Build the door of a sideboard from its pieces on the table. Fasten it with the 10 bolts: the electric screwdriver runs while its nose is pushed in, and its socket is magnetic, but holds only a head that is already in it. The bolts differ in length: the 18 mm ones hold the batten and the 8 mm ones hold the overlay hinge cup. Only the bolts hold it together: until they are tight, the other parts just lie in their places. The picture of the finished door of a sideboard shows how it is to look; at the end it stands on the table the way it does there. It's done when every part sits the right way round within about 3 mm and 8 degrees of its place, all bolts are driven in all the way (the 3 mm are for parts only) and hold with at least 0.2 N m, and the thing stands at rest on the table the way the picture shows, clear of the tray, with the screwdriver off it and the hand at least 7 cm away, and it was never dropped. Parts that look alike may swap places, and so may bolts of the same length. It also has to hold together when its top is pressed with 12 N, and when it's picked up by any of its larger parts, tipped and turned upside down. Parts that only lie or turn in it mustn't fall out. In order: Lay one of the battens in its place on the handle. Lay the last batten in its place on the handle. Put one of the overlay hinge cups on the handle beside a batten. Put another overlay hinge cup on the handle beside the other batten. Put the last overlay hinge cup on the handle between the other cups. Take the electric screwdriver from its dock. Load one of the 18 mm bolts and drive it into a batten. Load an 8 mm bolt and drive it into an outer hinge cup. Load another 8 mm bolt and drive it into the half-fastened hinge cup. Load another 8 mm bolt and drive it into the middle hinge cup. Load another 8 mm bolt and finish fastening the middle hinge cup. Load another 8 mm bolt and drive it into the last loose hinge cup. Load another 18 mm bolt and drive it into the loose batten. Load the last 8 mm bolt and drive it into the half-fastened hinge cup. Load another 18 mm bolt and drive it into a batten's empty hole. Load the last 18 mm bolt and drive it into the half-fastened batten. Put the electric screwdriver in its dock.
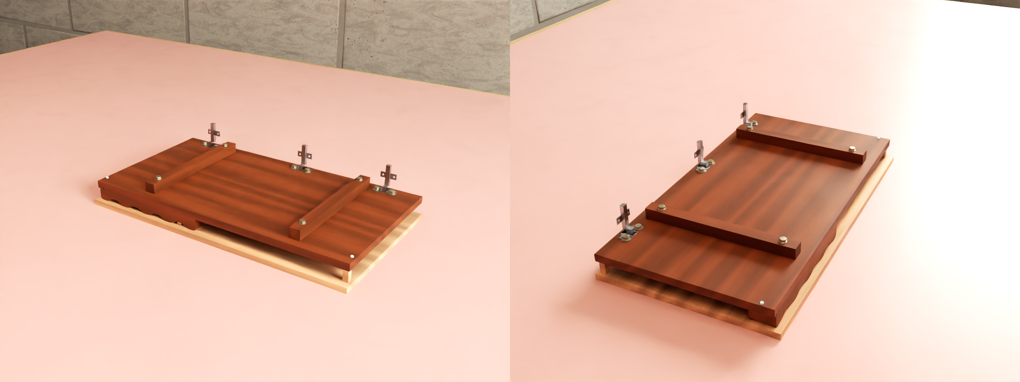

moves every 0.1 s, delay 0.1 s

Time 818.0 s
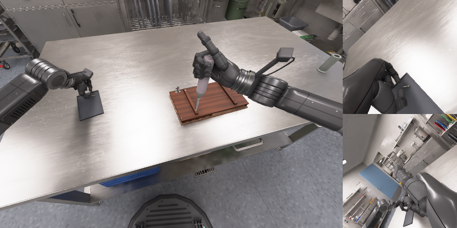C554 R513553331403493477478487597000t565595580i522534565m505531559r489528555l473536570e627562272 L411614362501600502519502402004t517467606i518439608m507456574r490460566l479461560e382573264

R500504499
R500504498
R500503498
hold
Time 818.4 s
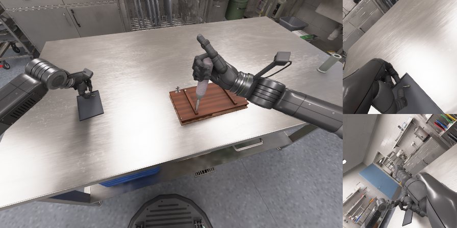C554 R513555331403493477478487597000t565595580i522534565m505531559r489528555l473536570e627564272 L411614362501600502519502402004t517467606i518439608m507456574r490460566l479461560e382573264

R500498499
hold
R501498500
hold
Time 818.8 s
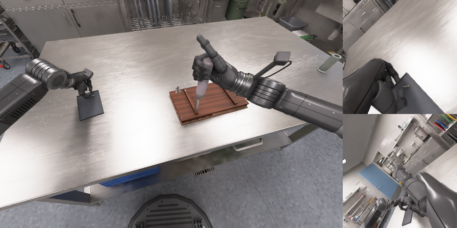C554 R513555331403493477478487597000t565595580i522534565m505531559r489528555l473536570e627563272 L411614363501600502519502402004t517467606i518439608m507456574r490460566l479461560e382573264

hold
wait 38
R499501498
R499503498
R498505498
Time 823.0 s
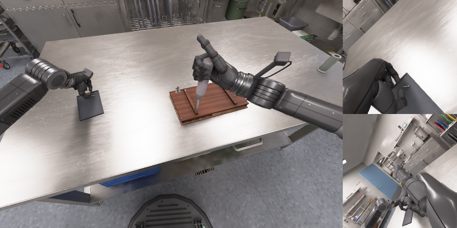C554 R513555330403493477478487597000t565595580i522534565m505531559r489528555l473536570e627564272 L411614362501600502519502402004t517467606i518439608m507456574r490460566l479461560e382573264

R498505499
R498504499
hold
R499503499
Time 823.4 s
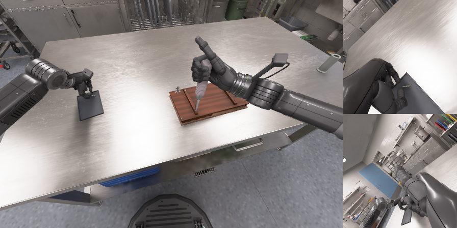C554 R512556330403495477478486597000t565595580i522534565m505531559r489528555l473536570e627564273 L411614363501600502519502402004t517467606i518439608m507456574r490460566l479461560e382573264

hold
hold
R500502500
hold
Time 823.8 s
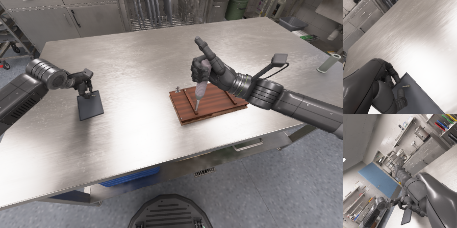C554 R512556330403495477478486597000t565595580i522534565m505531559r489528555l473536570e627564273 L411614363501600502519502402004t517467606i518439608m507456574r490460566l479461560e382573264

hold
R500503500 L504501500
R500504500 L508504501
L509507501
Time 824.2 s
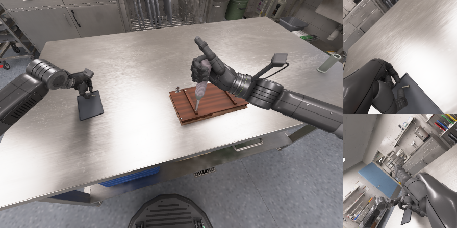C554 R512556330403495477478486597000t565595580i522534565m505531559r489528555l473536570e627564273 L412614363501600502519502402004t517467606i518439608m507456574r490460566l479461560e382573265

L507507500
L503506499500499500500
L502504499
R501504499 L501502497
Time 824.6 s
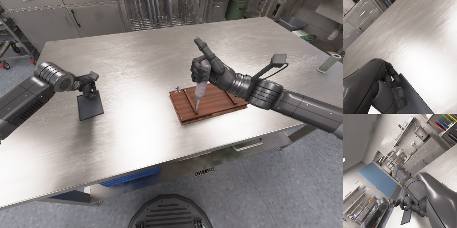C554 R512557330403495477478486597000t565595580i522534565m505531559r489528555l473536570e626564273 L414617363501600502520502402004t517467606i518439608m507456574r490460566l479461560e383575265

L501501494
L501500492
R500503500 L501499491
L502498492
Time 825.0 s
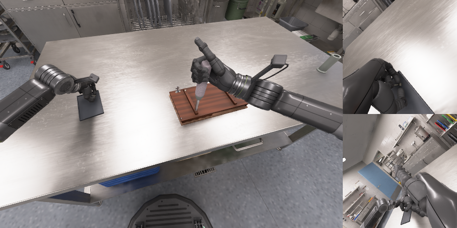C554 R512557330403495477478486597000t565595580i522534565m505531559r489528555l473536570e627564273 L414618361501600502520502402004t517467606i518439608m507456574r490460566l479461560e383575264

L502498492
L502499492
R500504500 L501499492
L500497495
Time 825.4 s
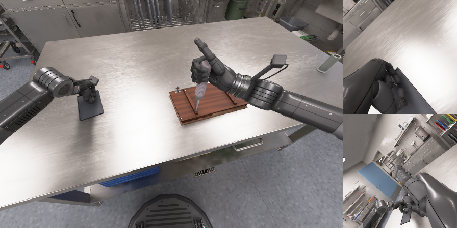C554 R512557330403495477478486597000t565595580i522534565m505531559r489528555l473536570e626564273 L415618358501600502520502402004t517467606i518439608m507456574r490460566l479461560e381575262

L500494499
L496489501
L493486499
L488485497
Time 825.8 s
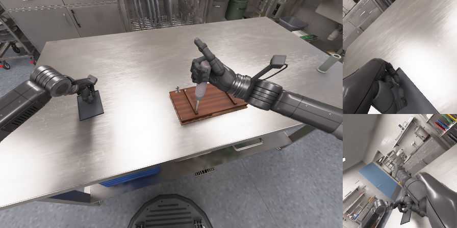C554 R512557330403495477478486597000t565595580i522534565m505531559r489528555l473536570e626564273 L414615358501600502520502402004t517467606i518439608m507456574r490460566l479461560e381574262

R501504500 L488487495
L491491496
L497495498
hold
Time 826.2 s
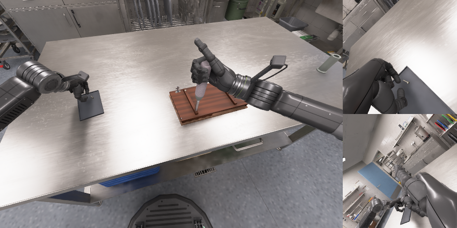C554 R512558330403495477478486596000t565595580i522534565m505531559r489528555l473536570e627565273 L410612356501600502520502402004t517467606i518439608m507456574r490460566l479461560e379572260

hold
hold
hold
hold
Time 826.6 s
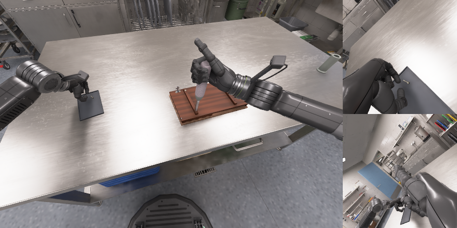C554 R512558330403495477478486597000t565595580i522534565m505531559r489528555l473536570e626565273 L410611357501600502520502402004t517467606i518439608m507456574r490460566l479461560e379572260

L500499499
hold
R500504500
hold
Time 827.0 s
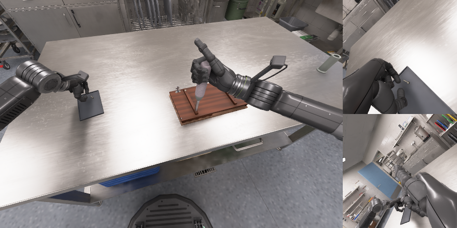C554 R512558330403495477478486597000t565595580i522534565m505531559r489528555l473536570e626565273 L410611356501600502520502402004t517467606i518439608m507456574r490460566l479461560e379572260

hold
hold
hold
hold
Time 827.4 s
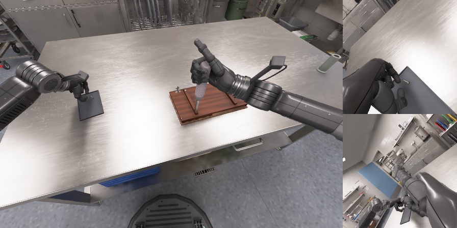C554 R512558330403495477478486597000t565595580i522534565m505531559r489528555l473536570e626565273 L410611356501600502520502402004t517467606i518439608m507456574r490460566l479461560e379572260

hold
hold
hold
R501504500
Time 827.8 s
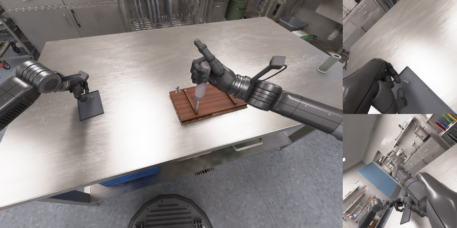C554 R512558330403495477478486597000t565595580i522534565m505531559r489528555l473536570e626565273 L410611356501600502520502402004t517467606i518439608m507456574r490460566l479461560e379572260

hold
hold
hold
hold
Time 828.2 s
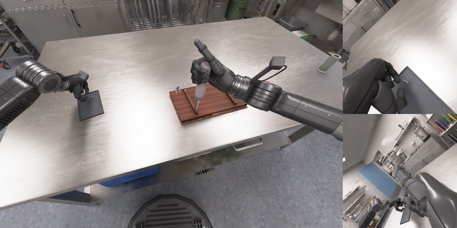C554 R512558330403495477478486597000t565595580i522534565m505531559r489528555l473536570e626565273 L410611356501600502520502402004t517467606i518439608m507456574r490460566l479461560e379572260

hold
hold
hold
R500504500
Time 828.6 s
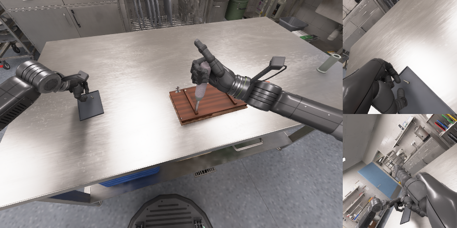C554 R512558330403495477478486597000t565595580i522534565m505531559r489528555l473535570e626565273 L410611356501600502520502402004t517467606i518439608m507456574r490460566l479461560e379572260

Rr499503496
hold
L501496501502501501500
L501493502504502502500
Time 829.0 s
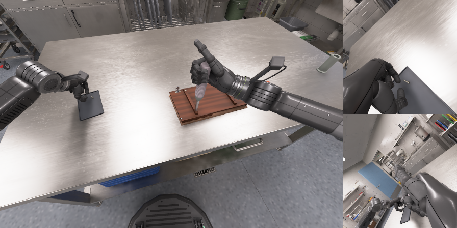C554 R512558330403496477478486596000t565595580i522534565m506531559r489528555l473536570e626565273 L410611357501600502520502402004t517467606i518439608m507456574r490460566l479461560e379572260

L501488504507504504500
L501485505509505505500
L501481507511507507500
L502478508513508509500
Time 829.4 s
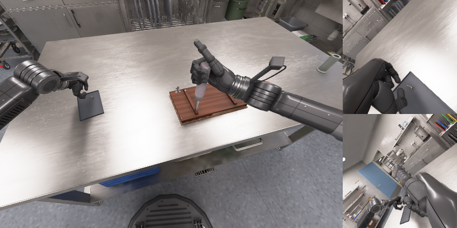C554 R512558330403496477478486597000t565595580i522534565m506531559r489528555l473536570e626565273 L411607359496599512514512402004t517467606i518439608m507456574r490460566l479461560e378571259

L502477509514509510500
L502477509515510511500
L502478508515510512500
L503479508514510512500
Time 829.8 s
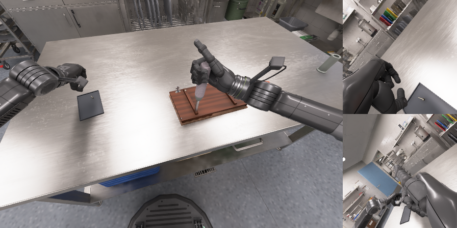C554 R512558330403496477478486597000t565595580i522534565m506531559r489528555l473536570e626565273 L411598363485594531498531405004t517467606i518439608m507456574r490460566l479461560e377570257

L504480506513511512500
L504481505513511512500
L504482505513511512500
L505483506513511512500
